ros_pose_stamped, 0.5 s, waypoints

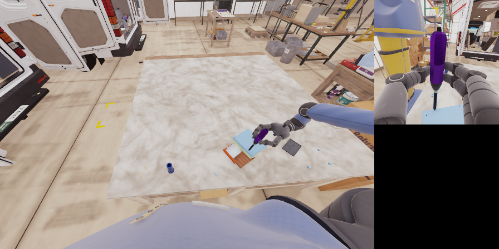R 478 -442 343, -28 95 -9, 96 28 -1, 23, tips 0 -23 176, 15 22 177, -15 23 177. Base. Head -4 51. Camera 130 -16 943, 62 -4 -78, -7 -100 -1
pose: {position: {x: 0.4776, y: -0.4415, z: 0.3431}, orientation: {x: -0.446, y: -0.589, z: -0.399, w: 0.543}}
gripper: {position: 0.0233}
thumb: {thumb_x: 0.0000, thumb_y: -0.0230, thumb_z: 0.1762}
index: {index_x: 0.0152, index_y: 0.0224, index_z: 0.1775}
middle: {middle_x: -0.0152, middle_y: 0.0232, middle_z: 0.1771}
base: {forward: 0.0000, left: 0.0000, turn_left: 0.000}
head: {pan: -0.066, tilt: 0.896}

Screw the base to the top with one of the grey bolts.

pose: {position: {x: 0.4771, y: -0.4412, z: 0.3395}, orientation: {x: -0.446, y: -0.590, z: -0.399, w: 0.542}}
gripper: {position: 0.0090}
thumb: {thumb_x: 0.0000, thumb_y: 0.0052, thumb_z: 0.1638}
index: {index_x: 0.0152, index_y: -0.0004, index_z: 0.1686}
middle: {middle_x: -0.0152, middle_y: 0.0003, middle_z: 0.1682}
base: {forward: 0.0000, left: -0.0004, turn_left: 0.000}
